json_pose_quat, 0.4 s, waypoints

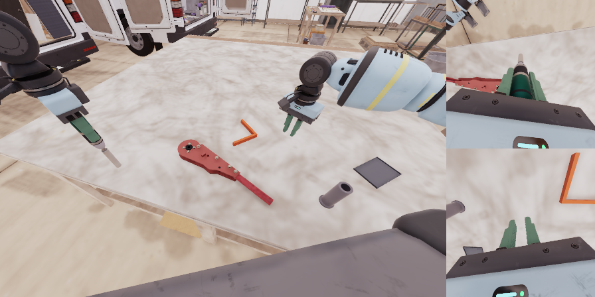R 554 -319 153, 0 1 -100, 85 53 0, 19. L 541 279 247, 0 0 -100, 74 68 0, 30. Base. Head -10 49. Camera 202 -13 514, 64 -11 -76, -17 -98 0
{"right": {"position": [0.554, -0.319, 0.153], "rotation": [0.001, -0.486, -0.874, -0.003], "gripper": 0.019}, "left": {"position": [0.541, 0.279, 0.247], "rotation": [0.002, -0.403, -0.915, 0.000], "gripper": 0.030}, "base": [0.000, 0.000, 0.000], "head": [-0.176, 0.857]}

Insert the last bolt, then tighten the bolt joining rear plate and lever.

{"right": {"position": [0.553, -0.319, 0.153], "rotation": [0.002, -0.486, -0.874, -0.003]}, "left": {"position": [0.541, 0.279, 0.248], "gripper": 0.000}, "base": [-0.002, -0.008, -0.030]}
